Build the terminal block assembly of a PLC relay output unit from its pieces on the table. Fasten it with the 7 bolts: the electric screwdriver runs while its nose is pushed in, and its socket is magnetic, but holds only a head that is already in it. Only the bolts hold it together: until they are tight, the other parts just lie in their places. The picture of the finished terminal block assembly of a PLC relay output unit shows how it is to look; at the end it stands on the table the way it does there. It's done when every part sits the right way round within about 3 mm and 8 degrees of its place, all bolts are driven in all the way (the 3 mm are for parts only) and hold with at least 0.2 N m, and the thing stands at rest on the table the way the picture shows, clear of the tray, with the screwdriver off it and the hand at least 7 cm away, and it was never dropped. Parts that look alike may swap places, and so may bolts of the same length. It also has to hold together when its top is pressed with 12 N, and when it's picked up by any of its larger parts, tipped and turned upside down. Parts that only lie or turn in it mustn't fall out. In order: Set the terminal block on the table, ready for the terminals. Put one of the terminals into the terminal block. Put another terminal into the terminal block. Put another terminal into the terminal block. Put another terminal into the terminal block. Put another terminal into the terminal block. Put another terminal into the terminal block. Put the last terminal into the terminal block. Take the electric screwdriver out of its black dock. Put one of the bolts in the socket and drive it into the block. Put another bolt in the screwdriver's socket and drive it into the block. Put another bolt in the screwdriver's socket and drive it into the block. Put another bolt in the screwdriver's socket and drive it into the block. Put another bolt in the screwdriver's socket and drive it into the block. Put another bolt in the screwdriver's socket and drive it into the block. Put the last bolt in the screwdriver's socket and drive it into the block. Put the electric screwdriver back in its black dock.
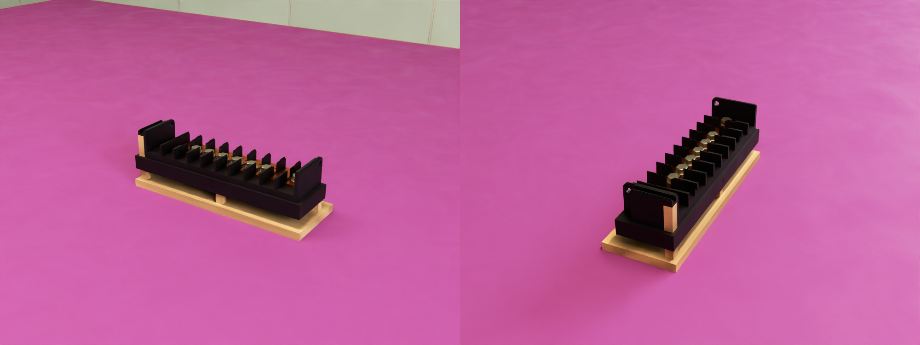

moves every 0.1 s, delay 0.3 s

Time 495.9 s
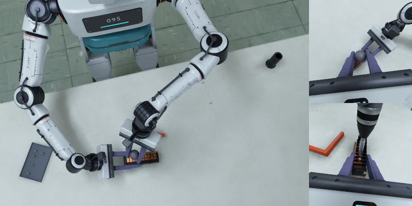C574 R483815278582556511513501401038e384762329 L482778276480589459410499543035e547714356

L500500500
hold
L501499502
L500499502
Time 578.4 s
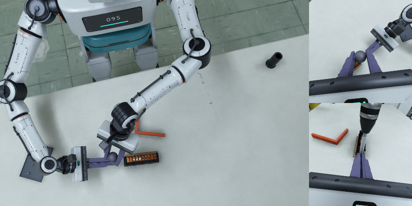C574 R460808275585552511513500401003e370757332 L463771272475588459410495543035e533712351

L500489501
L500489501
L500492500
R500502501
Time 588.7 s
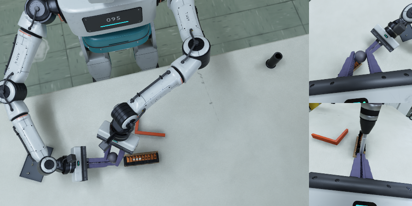C574 R460808275585551511513500401017e370757333 L463772272475588459410495543035e532712351

hold
R500500500500500500538
L500498501
L500496501
R499499500 L501494500
R499498500 L503492500
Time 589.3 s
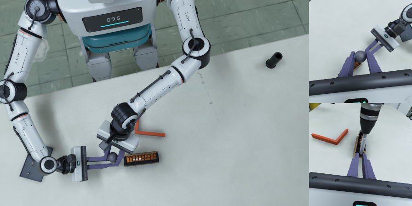C574 R460808275585551511513500401012e370757333 L463772272475588459410495543035e532712351

R501498500 L508493501500500499500
R505499501 L515495502
R512501501500500501500 L521497502
R518502502 L526499503501500499500e519497506
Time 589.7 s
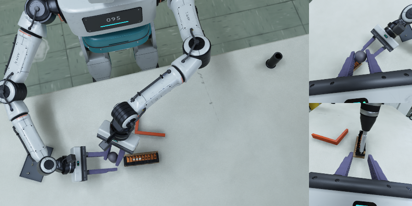C574 R460807275585551511513500401050e370757333 L465769272476588459410496543035e533711352

R521502502500500501500 L529501504
R521502502499501502500 L529502503500500499500
R523502502 L527503504500500499500
R523502503500500501500e513497495 L525502504501500498500
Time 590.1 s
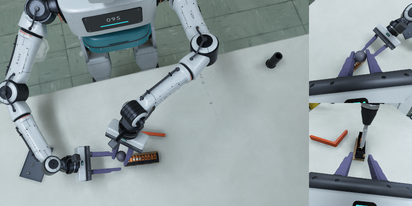C574 R466808276585552512513501401050e373757331 L474769273477588459410496543035e542711354

R522503503500500501500 L520504503
R521502502500500502500 L514507502
R519504502 L508508501
R518504501 L503508500
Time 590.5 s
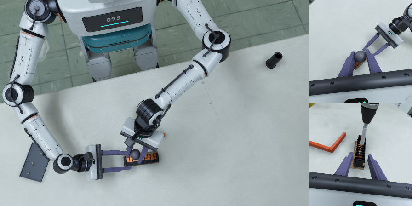C574 R478809277583554511513500401050e379757329 L487770275479589460410498543035e550711357

R514506501500501501500 L501507500
R511507501499501501495 L500505501
R509507502499500500500 L500502501
R507508502
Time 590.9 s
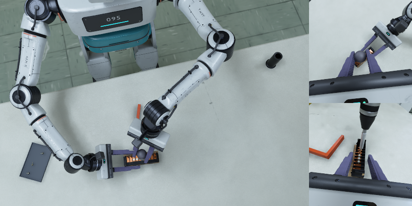C574 R485811278582556511513501401050e385757328 L489774275479589460410498543035e551714357

R505506501500500500505
R504504501
R502502500
R501501500
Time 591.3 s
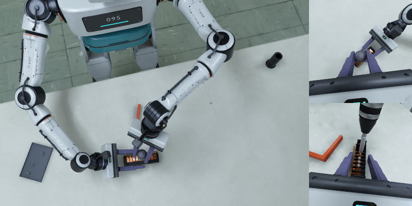C574 R489814279582556511513500401045e388759328 L489775275479589460410498543035e552714358

hold
R500500501500500500496
hold
hold
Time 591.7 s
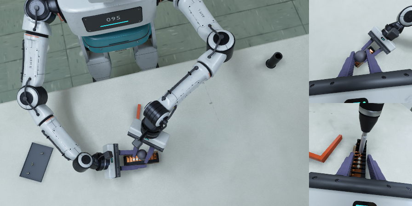C574 R489815279582556511513500401045e389759328 L489775275479589460410498543035e552714358

R500500500500500500490
hold
hold
hold
hold
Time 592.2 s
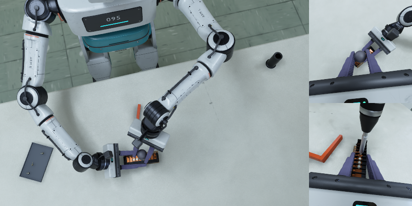C574 R489815279582556511513500401039e389759328 L489775275479589460410498543035e552714358

R500500500500500500508
hold
hold
hold
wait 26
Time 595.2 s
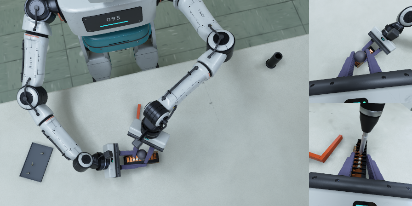C574 R489815279582556511513500401039e388759328 L489775275479589460410498543035e552714358

hold
R500500500500500500490
L499500501
L499501501
L499502501
L499501501
L499501501499500499500
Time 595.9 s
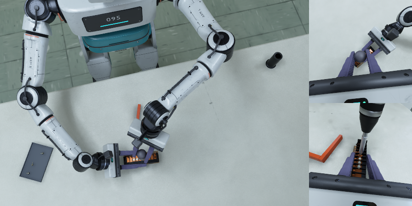C574 R489815279582556511513500401038e388759328 L488776276479589460410498543035e552714357

L500501501
L500501500500500500500
L501501500
L500501501e500497501
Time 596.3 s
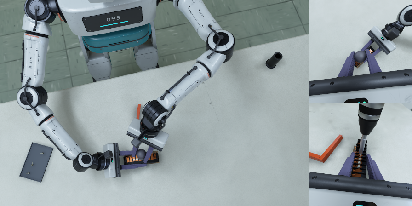C574 R489815279582556511513500401038e388759328 L488777276480589459410499543035e552714357

L501501501
hold
hold
L500500500
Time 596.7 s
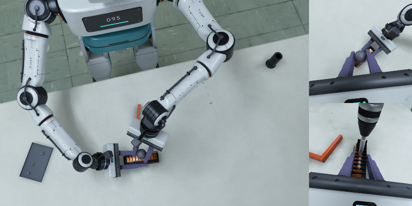C574 R489815279582556511513500401038e388759328 L488777276479589460410499543035e552714358

L500501500
hold
L499500500
L499500500
L500501500
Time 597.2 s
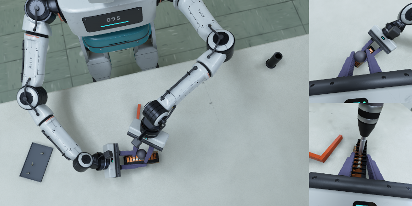C574 R489815279582556511513500401038e388759328 L488778276479589460410499543035e552714358

hold
hold
L500500500
hold
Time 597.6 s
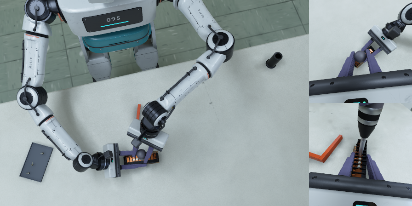C574 R489815279582556511513500401038e388759328 L488779276479589460410499543035e552714357

hold
L500499501
L500499502
hold
L499500500
